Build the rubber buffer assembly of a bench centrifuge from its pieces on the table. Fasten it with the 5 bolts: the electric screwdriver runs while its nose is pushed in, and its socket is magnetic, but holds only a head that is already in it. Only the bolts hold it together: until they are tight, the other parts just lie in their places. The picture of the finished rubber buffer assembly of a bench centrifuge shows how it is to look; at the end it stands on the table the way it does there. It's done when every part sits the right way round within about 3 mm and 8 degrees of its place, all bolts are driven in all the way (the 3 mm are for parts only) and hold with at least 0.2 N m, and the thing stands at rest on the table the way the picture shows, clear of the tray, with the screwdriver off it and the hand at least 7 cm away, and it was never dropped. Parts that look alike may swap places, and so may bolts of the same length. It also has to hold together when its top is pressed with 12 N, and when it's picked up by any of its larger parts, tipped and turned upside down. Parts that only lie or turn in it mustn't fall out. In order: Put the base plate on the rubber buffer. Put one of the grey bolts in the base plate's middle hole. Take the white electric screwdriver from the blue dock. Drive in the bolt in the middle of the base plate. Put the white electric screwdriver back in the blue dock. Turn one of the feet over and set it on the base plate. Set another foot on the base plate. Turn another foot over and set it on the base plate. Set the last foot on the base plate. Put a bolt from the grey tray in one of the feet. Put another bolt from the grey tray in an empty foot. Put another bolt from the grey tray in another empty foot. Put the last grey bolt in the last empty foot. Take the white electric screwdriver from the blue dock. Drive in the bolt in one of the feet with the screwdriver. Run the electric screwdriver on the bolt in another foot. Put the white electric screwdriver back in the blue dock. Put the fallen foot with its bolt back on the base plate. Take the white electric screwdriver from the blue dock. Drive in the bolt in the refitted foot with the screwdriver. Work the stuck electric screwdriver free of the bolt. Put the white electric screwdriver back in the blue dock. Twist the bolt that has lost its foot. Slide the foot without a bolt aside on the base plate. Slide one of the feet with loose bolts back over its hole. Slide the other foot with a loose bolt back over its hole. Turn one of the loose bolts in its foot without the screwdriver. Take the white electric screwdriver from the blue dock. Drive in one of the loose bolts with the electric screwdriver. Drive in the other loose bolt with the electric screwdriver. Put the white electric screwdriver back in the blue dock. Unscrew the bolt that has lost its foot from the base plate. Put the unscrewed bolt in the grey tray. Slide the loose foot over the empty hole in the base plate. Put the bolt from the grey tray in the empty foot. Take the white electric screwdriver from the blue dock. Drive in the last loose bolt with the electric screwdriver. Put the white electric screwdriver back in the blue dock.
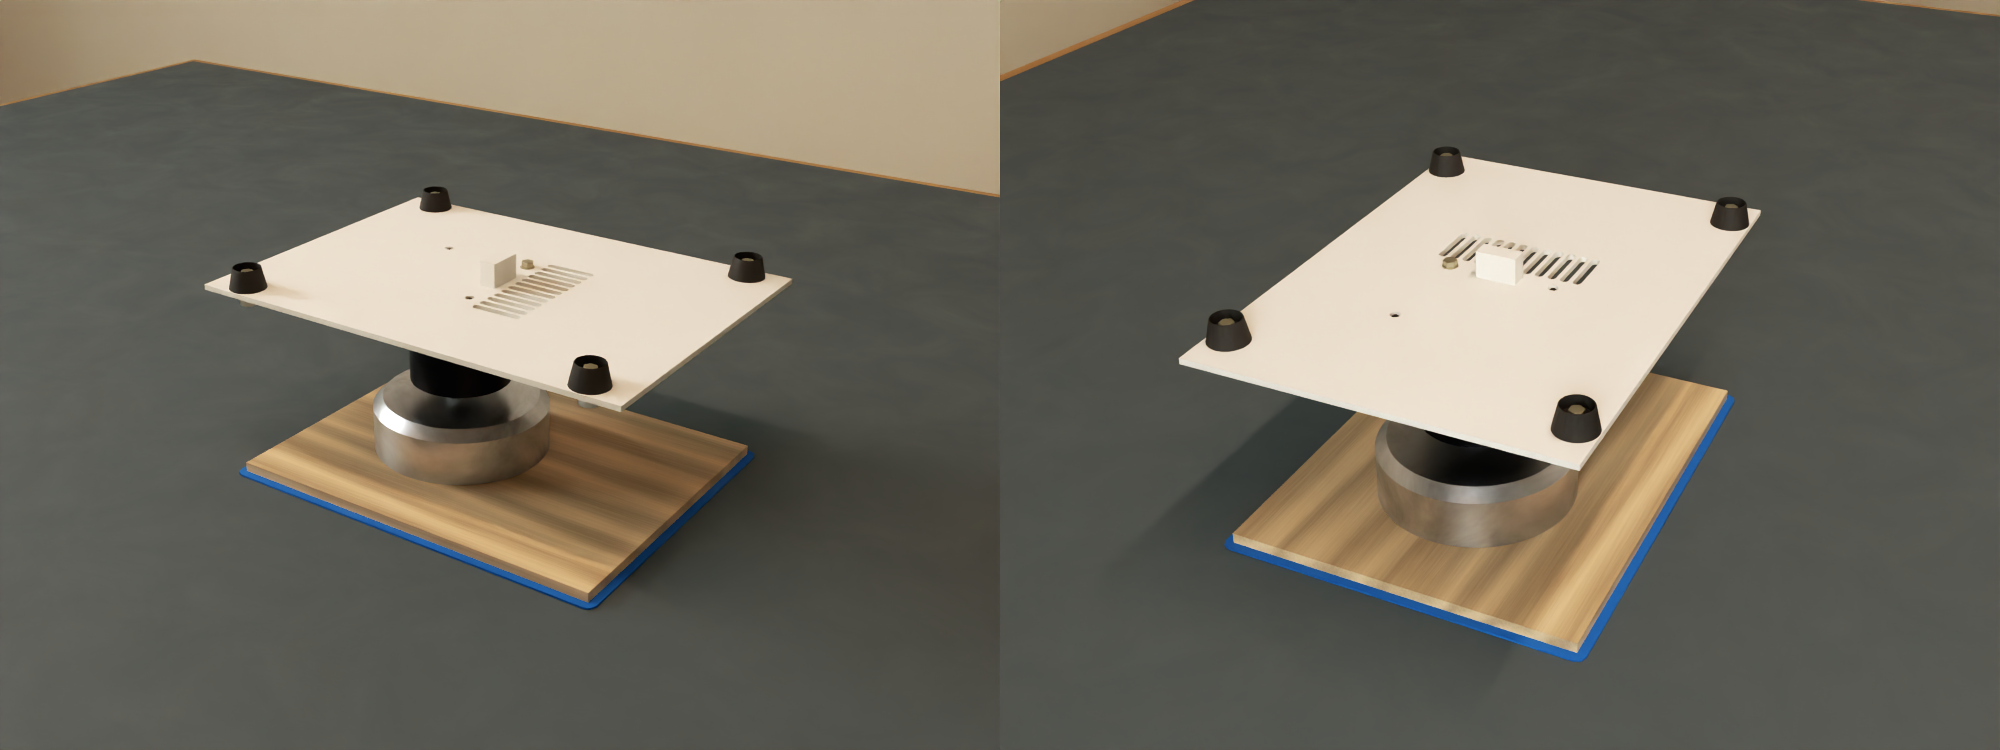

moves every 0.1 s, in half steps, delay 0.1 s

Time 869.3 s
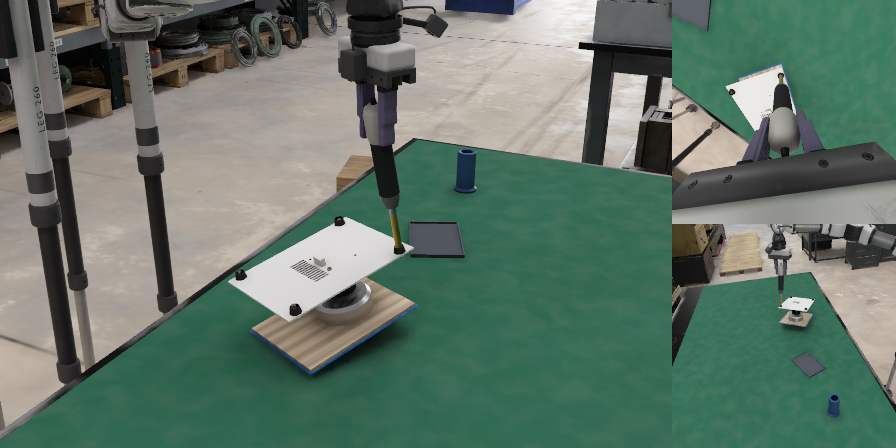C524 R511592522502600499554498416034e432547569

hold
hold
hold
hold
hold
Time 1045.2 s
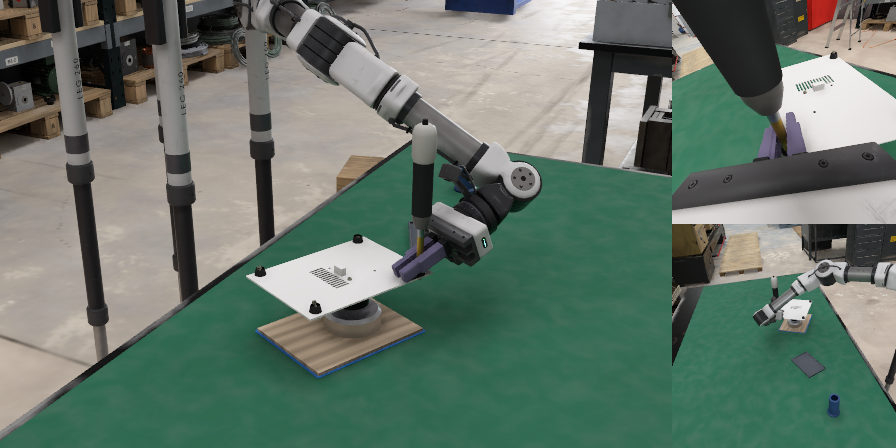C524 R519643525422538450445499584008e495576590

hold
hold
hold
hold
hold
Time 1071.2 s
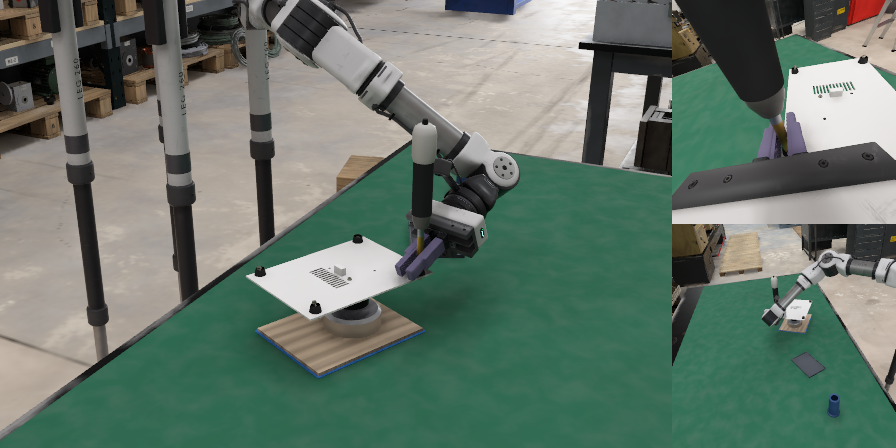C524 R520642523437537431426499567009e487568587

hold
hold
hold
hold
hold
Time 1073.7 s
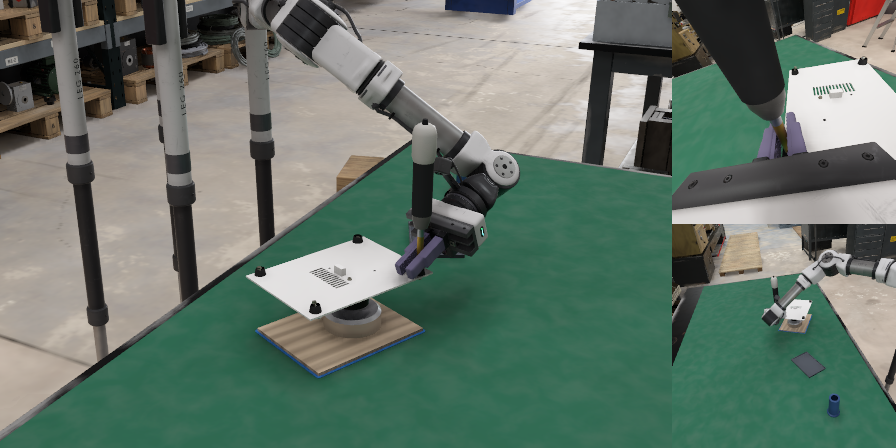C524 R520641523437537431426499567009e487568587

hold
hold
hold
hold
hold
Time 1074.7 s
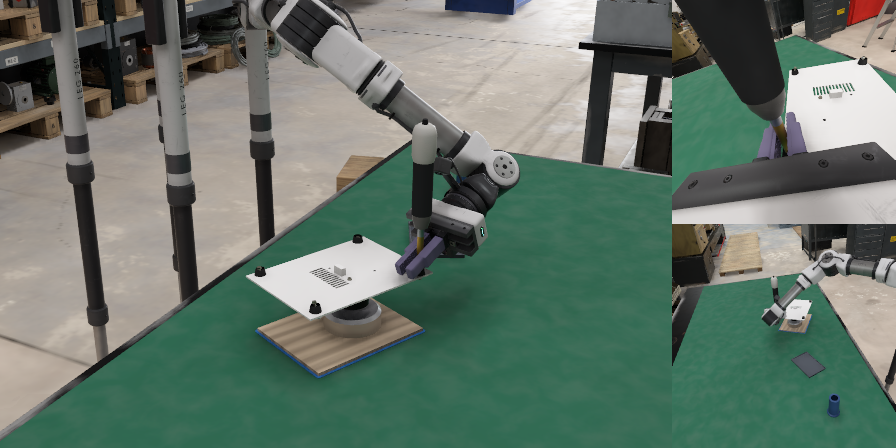C524 R520641523437537432426499567009e487568587

hold
hold
hold
hold
hold
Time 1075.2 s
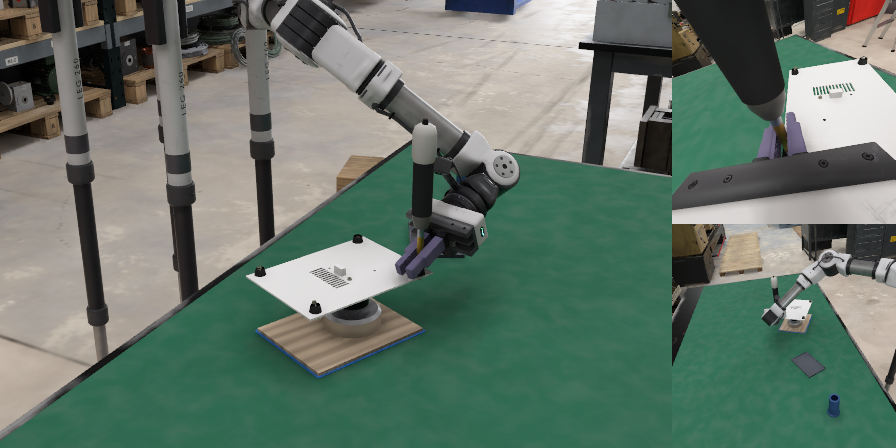C524 R520641523437537432426499567009e487568587

hold
hold
hold
hold
hold
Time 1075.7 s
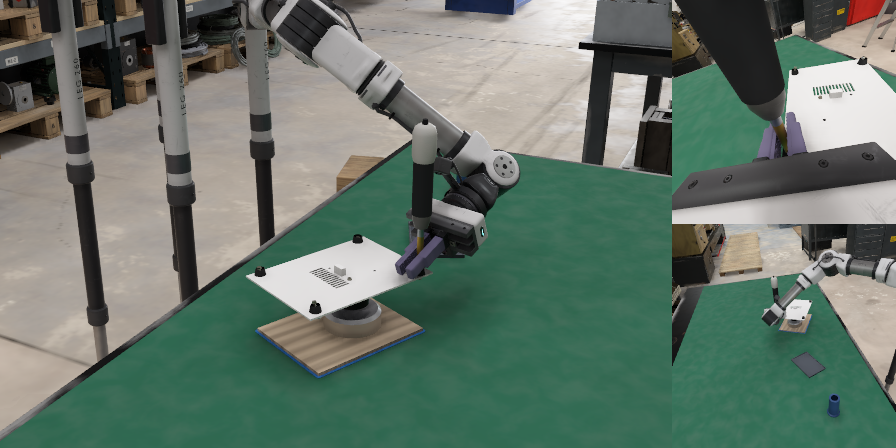C524 R520641523437537432426499567009e487568587

hold
hold
hold
hold
hold
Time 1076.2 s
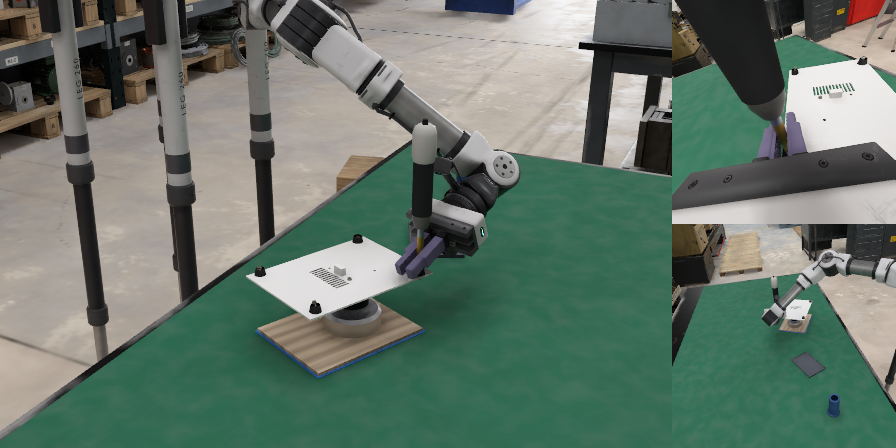C524 R520641523437537432426499567009e487568587

hold
hold
hold
hold
hold
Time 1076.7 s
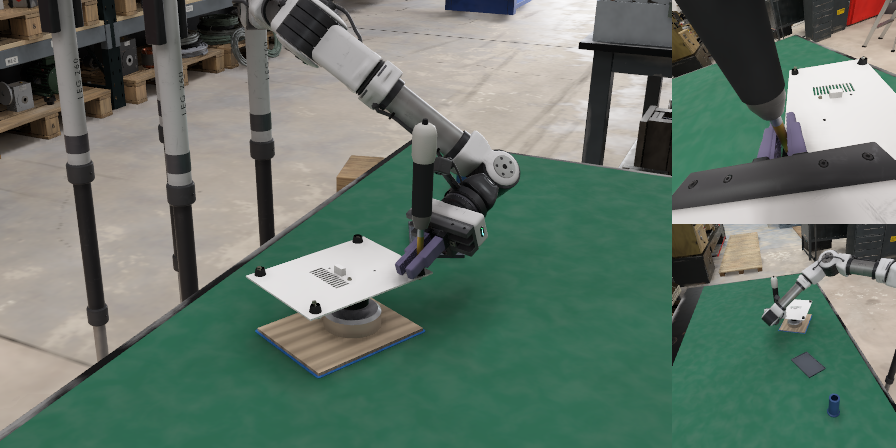C524 R520641523437537432426499567009e487568587

hold
hold
hold
hold
hold
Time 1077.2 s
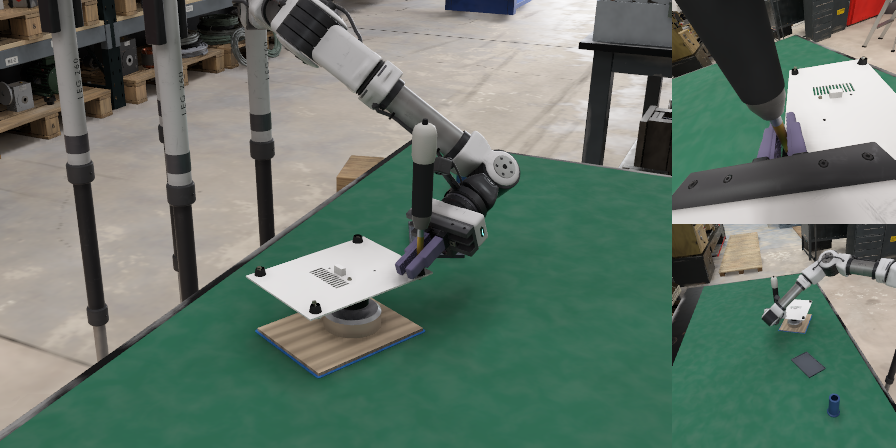C524 R520641523437537431426499567009e487568587

hold
hold
hold
hold
R500502500501498498521
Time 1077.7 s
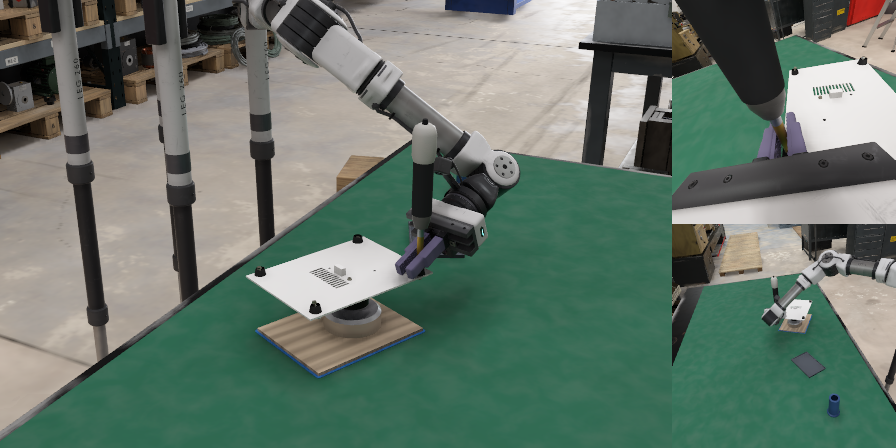C524 R520641523437537431426500567009e487568587

hold
hold
hold
hold
hold
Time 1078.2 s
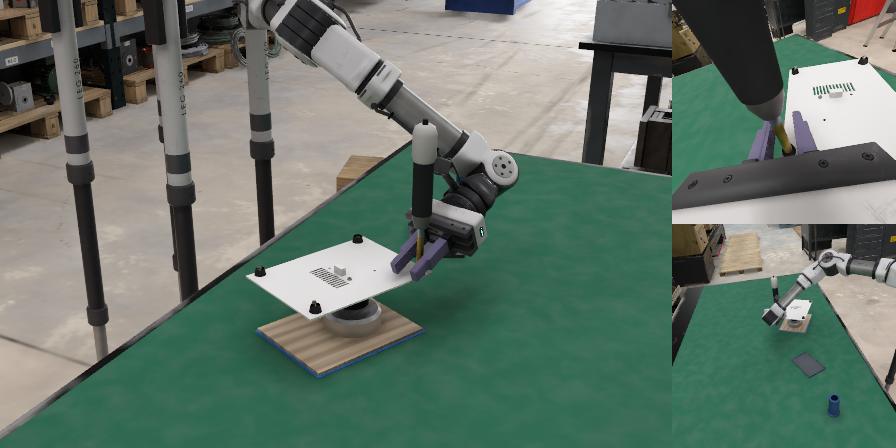C524 R520641523438538431426500567030e486568587

hold
hold
hold
hold
hold
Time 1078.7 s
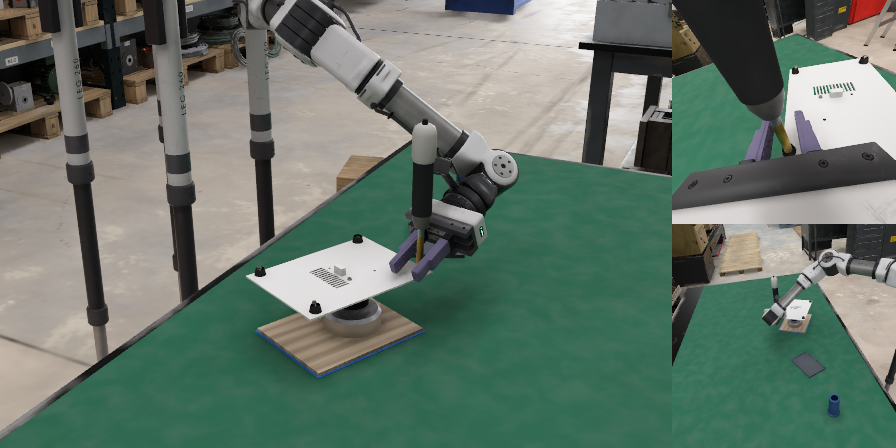C524 R520641523438538431426500567030e486568587

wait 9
R503498502
R507496508
R514492515
R519490522
R527488528
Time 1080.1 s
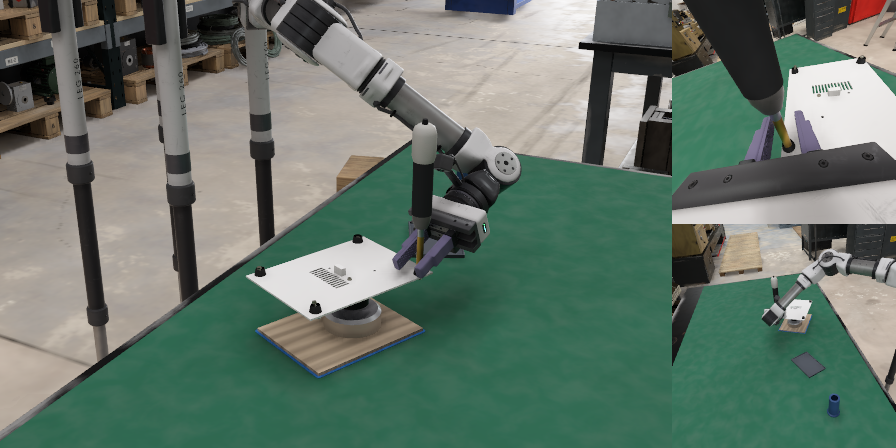C524 R523640526438538431425500567030e488567587

R532486534
R534484538
R535484539
R535486537
R530488533
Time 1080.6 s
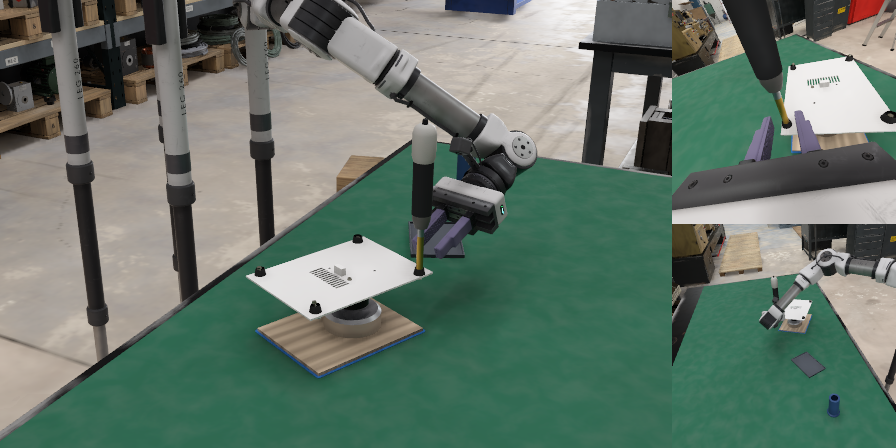C524 R531636535438538431425500567030e493566589

R524492525
R515494516
hold
hold
hold
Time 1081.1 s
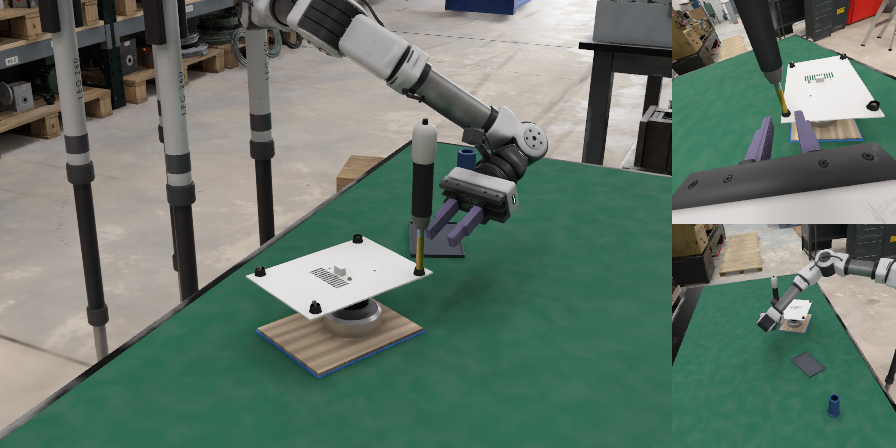C524 R534635538438538431426500567030e495565590

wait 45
R500498500
R500488500504502498500
R498474499508504493504
R497454498514506485500
R496436499521506478509
R494410498530508470500
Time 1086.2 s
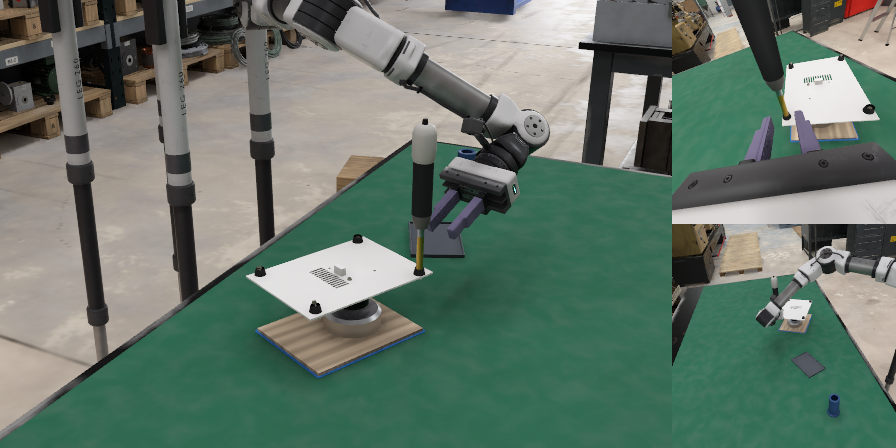C524 R534629538439546436427500569030e489559589

R494394498539512462515
R495384494542514454500
R496382492543514453520
R491382488543514450500
R488386486543516450509
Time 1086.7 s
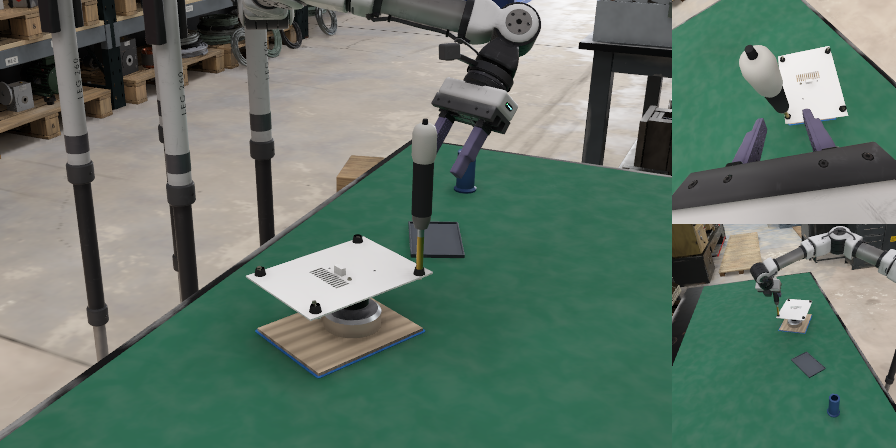C524 R533602537457582463435500576051e472544588

R480398480539516449500
R478416476536514452500
R476442475530510457500
R480466477523508467500
R486490482514506478500
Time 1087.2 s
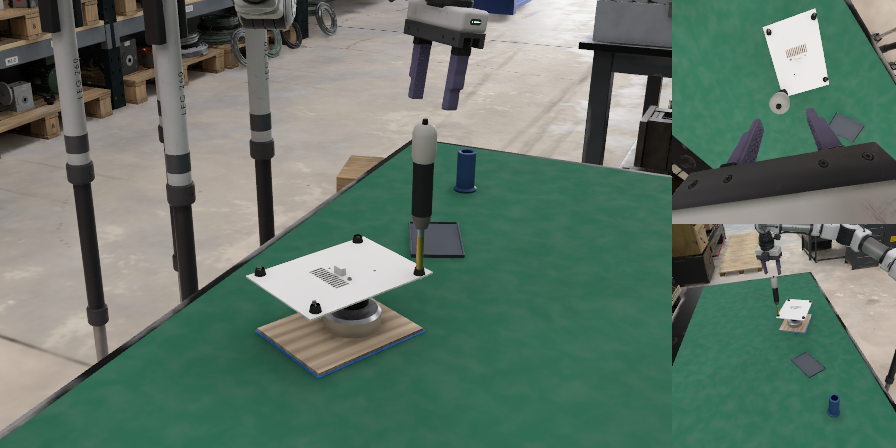C524 R528580532493600495443500582060e462542588

R490504487508504489500
R495508494
hold
hold
hold
hold
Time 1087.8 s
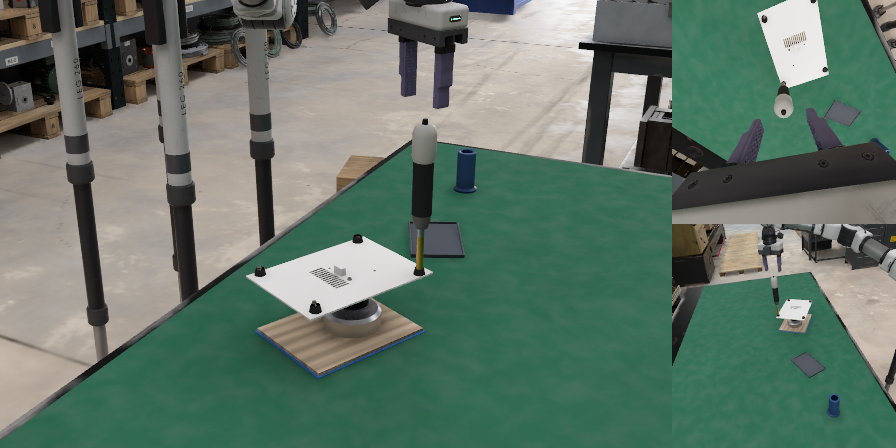C524 R526580530500600500445500584060e461544588

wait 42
R500502500
R503510500
R503520500498500499493
R504536501
R503550502
